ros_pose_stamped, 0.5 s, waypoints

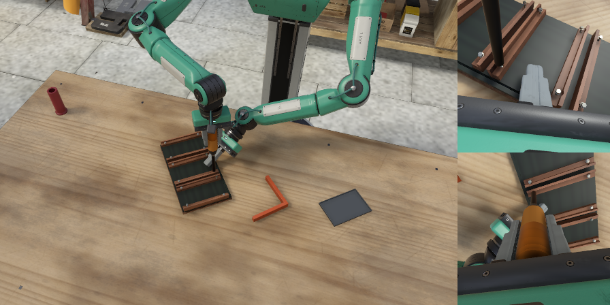R 644 -99 191, 2 1 -100, 51 -86 0, 33. L 615 -129 30, 73 -46 -51, -54 -84 0, 0. Base. Camera 1411 192 1122, -61 -19 -77, -30 95 0
right_pose: {position: {x: 0.6436, y: -0.0988, z: 0.1912}, orientation: {x: -0.965, y: -0.262, z: -0.010, w: 0.003}}
right_gripper: {position: 0.0330}
left_pose: {position: {x: 0.6148, y: -0.1293, z: 0.0298}, orientation: {x: 0.834, y: -0.244, z: 0.475, w: 0.138}}
left_gripper: {position: 0.0000}
base: {forward: 0.0000, left: 0.0000, turn_left: 0.000}

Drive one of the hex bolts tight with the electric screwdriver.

right_pose: {position: {x: 0.6428, y: -0.1012, z: 0.1838}, orientation: {x: -0.965, y: -0.262, z: -0.002, w: 0.002}}
right_gripper: {position: 0.0230}
left_pose: {position: {x: 0.6144, y: -0.1275, z: 0.0191}, orientation: {x: 0.840, y: -0.245, z: 0.465, w: 0.134}}
left_gripper: {position: 0.0031}
